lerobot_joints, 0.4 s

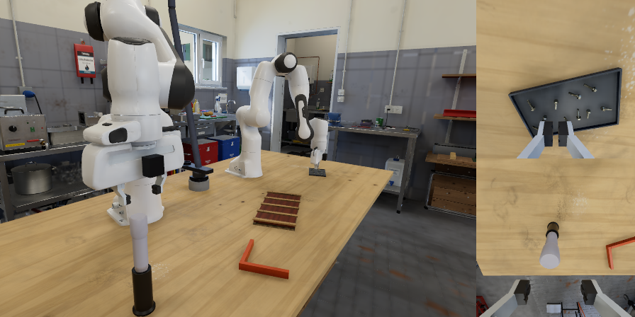R joints -11 -9 -23 139 -5 50 -31, 449 -623 265, 0 0 -100, 0 100 0, 60. L joints -65 17 16 154 -25 11 -17, 349 632 43, 0 0 -100, -13 99 0, 6. Camera 904 -930 464, -57 79 -23, 81 59 2
{"right_j1.pos": -10.5, "right_j2.pos": -9.0, "right_j3.pos": -23.3, "right_j4.pos": 138.7, "right_j5.pos": -4.5, "right_j6.pos": 50.0, "right_j7.pos": -30.7, "right_grip.pos": 75, "left_j1.pos": -64.9, "left_j2.pos": 16.8, "left_j3.pos": 16.0, "left_j4.pos": 154.1, "left_j5.pos": -25.2, "left_j6.pos": 10.6, "left_j7.pos": -16.9, "left_grip.pos": 8}

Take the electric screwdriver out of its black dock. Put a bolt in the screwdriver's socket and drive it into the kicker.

{"right_j1.pos": -10.8, "right_j2.pos": -8.4, "right_j3.pos": -23.6, "right_j4.pos": 138.1, "right_j5.pos": -4.6, "right_j6.pos": 49.8, "right_j7.pos": -31.2, "right_grip.pos": 75, "left_j1.pos": -65.0, "left_j2.pos": 16.8, "left_j3.pos": 16.0, "left_j4.pos": 154.1, "left_j5.pos": -25.2, "left_j6.pos": 10.5, "left_j7.pos": -16.9, "left_grip.pos": 10}
